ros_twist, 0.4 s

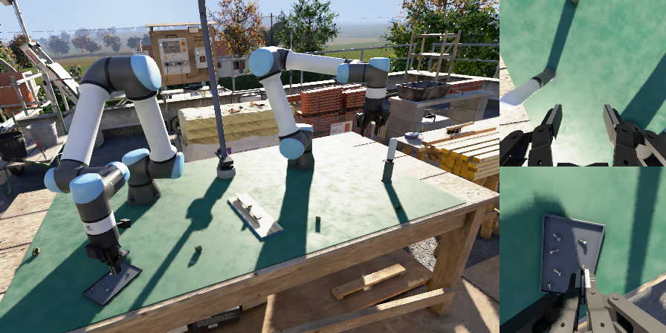R 576 -506 70, -1 0 -100, 61 79 0, 2. L 398 560 268, 1 0 -100, -18 -98 0, 55. Camera 1313 -317 676, -85 29 -43, 35 94 -5

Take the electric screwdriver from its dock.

right_twist: {linear: {x: 0.000, y: 0.000, z: 0.000}, angular: {x: 0.00, y: 0.00, z: 0.00}}
right_gripper: {position: 0.000}
left_twist: {linear: {x: 0.008, y: 0.204, z: -0.010}, angular: {x: 0.00, y: 0.00, z: 0.02}}
left_gripper: {position: 0.055}
